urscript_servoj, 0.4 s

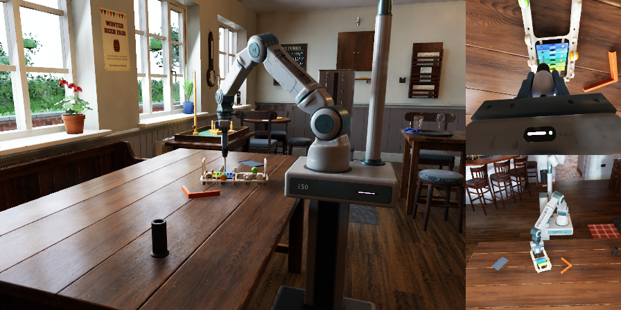R joints 104 41 -21 91 18 51 -60, -208 -493 170, 0 0 -100, 95 30 0, 34. Torso joints 530. Base. Camera 1313 99 444, -92 -33 -19, -34 94 0
servoj([1.8185, 0.7130, -0.3691, 1.5905, 0.3094, 0.8933, -1.0386])
rq_move(176)
set_torso([0.530])
set_base([0.000, 0.000, 0.0000])

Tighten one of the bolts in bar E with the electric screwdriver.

servoj([1.8232, 0.7216, -0.3663, 1.5886, 0.3116, 0.8910, -1.0426])
rq_move(255)
set_base([0.000, 0.000, -0.0002])
